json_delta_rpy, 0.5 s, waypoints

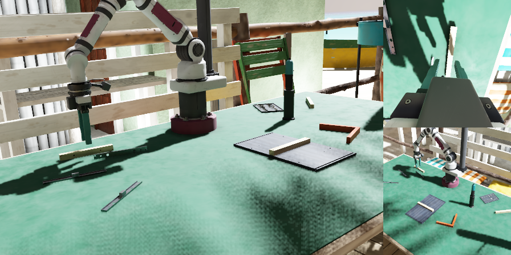R 13 -420 56, 0 1 -100, -99 14 0, 38. Camera 1164 -851 396, -78 56 -26, 60 80 -5

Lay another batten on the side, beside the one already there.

{"arm": {"position": {"x": -2.4, "y": -1.6, "z": -9.9}, "rotation": {"roll": -0.4, "pitch": 0.5, "yaw": 0.0}}}
